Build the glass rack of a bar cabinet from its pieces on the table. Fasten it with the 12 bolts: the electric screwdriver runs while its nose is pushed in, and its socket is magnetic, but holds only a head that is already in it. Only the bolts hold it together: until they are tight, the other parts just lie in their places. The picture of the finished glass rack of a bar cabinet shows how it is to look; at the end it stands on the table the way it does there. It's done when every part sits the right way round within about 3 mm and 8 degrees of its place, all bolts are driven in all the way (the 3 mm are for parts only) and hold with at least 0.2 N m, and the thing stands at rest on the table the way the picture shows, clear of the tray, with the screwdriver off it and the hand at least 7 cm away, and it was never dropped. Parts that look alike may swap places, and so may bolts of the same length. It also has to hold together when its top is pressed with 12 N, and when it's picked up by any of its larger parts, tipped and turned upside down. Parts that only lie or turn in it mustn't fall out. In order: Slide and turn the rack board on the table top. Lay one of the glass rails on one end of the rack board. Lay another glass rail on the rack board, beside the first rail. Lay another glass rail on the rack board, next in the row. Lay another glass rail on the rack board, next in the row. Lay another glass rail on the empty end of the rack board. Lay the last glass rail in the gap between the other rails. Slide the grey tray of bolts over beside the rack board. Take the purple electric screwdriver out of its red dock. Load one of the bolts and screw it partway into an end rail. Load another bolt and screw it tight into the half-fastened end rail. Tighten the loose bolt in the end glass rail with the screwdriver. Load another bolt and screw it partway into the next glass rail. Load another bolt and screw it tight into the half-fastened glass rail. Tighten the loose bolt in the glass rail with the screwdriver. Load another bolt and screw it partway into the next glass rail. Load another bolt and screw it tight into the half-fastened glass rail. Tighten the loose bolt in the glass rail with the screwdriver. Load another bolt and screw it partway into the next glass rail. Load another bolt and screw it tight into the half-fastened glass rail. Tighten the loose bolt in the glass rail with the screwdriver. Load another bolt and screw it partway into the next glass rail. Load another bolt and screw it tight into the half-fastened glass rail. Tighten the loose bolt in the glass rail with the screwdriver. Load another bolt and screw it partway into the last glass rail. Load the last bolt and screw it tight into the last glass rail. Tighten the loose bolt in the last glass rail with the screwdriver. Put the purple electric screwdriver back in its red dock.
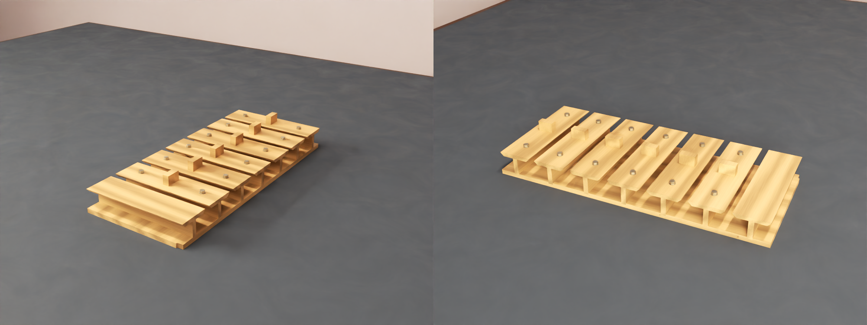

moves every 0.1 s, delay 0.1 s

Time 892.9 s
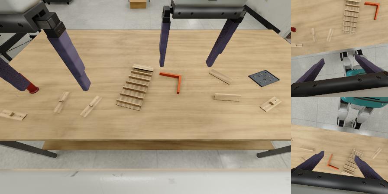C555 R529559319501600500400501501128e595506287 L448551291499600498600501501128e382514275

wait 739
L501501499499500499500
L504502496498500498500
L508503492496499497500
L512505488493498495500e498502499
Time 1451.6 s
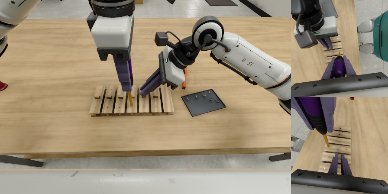C555 R496592316444583499500502600011e598559287 L486563303497600502501502400031e419527300

L500502500
L500502500
hold
hold
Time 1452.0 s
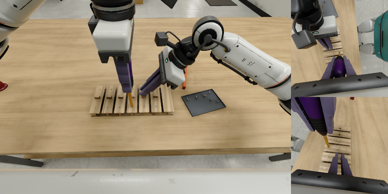C555 R496592316444583499500502600011e598559287 L487564303497600502501502400031e419528300

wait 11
L500500500
L500501500
L500503500
L500503500
L500503500
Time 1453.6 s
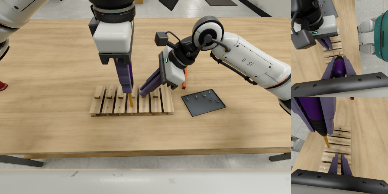C555 R496592316444583499500502600011e598559287 L487565303497600502501502400031e419528300

L500504500
L500505501
hold
L500504500
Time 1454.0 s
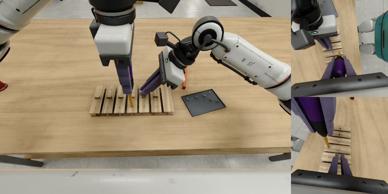C555 R496592316444583499500502600011e598559287 L487566303497600502501502400031e419529300

hold
L499504500
hold
hold
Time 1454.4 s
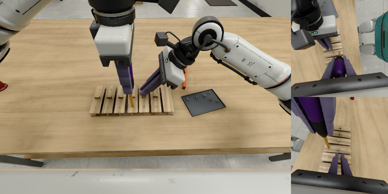C555 R496592316444583499500502600011e598560287 L487566303498600502501502400031e418529300

hold
hold
hold
hold
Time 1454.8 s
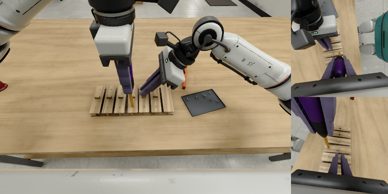C555 R496592316444583499500502600011e598560287 L487566303498600502501502400031e418529300

hold
hold
hold
L499503500
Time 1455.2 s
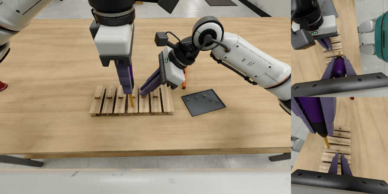C555 R496592316444583499500502600011e598560287 L487566303498600502501502400031e418529300

L499501500
L499500500
hold
hold
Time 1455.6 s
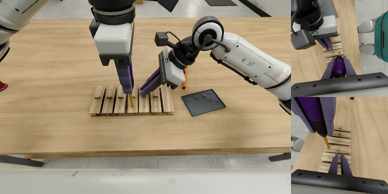C555 R496592316444583499500502600011e598559287 L487565303498600502501502400031e418529300

hold
hold
Le502505501
hold
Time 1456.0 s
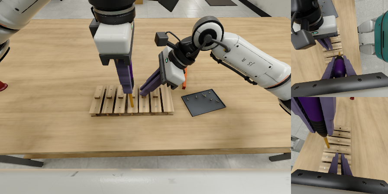C555 R496592316444583499500502600011e598560287 L487565303498600502501502400031e418529300

L499502500
hold
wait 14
L499499500
L499497500
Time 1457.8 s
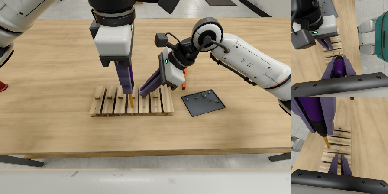C555 R496592316444583499500502600011e598560286 L487566303498600502501502400031e419530301

hold
L500500500
L500502500
L500503500
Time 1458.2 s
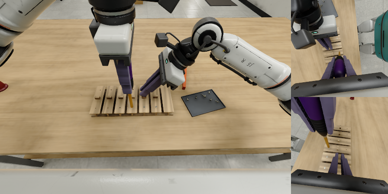C555 R496592316444583499500502600011e598560286 L486566303497600502501502400031e419530300

L500504500
L500505501
hold
L500504500
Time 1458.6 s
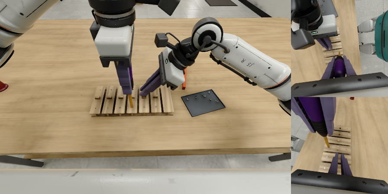C555 R496593316444583499500502600011e598560286 L486566304497600502501502400031e419531301

L500504500
hold
hold
hold
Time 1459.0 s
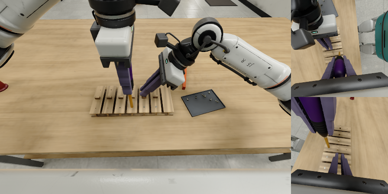C555 R496592316444583499500502600011e598560286 L486566303497600502501502400031e419531301

hold
hold
hold
hold
